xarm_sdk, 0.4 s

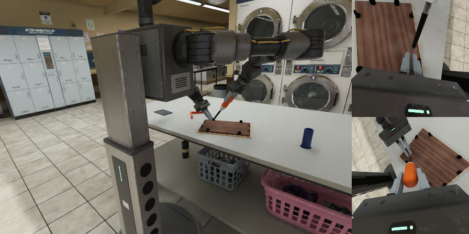R 463 -180 221, -1 57 -82, 96 -24 -17, 34. L 463 -60 86, 0 -65 -76, -100 -2 2, 6. Base. Camera -520 -654 492, 70 63 -32, 66 -75 -5
right.set_servo_cartesian([462.9, -180.2, 220.9, -168.1, -32.6, 69.7])
right.set_gripper_position(261)
left.set_servo_cartesian([463.0, -60.2, 86.3, 178.6, -40.6, -87.7])
left.set_gripper_position(48)
base.move(0.0, 0.0, 0.0)

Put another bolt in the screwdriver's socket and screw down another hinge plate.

right.set_servo_cartesian([456.0, -99.3, 239.3, -171.6, -14.9, 60.2])
right.set_gripper_position(187)
left.set_servo_cartesian([474.0, 17.5, 95.2, 160.5, -30.6, -55.2])
left.set_gripper_position(63)
base.move(0.1, 0.0, 0.0)
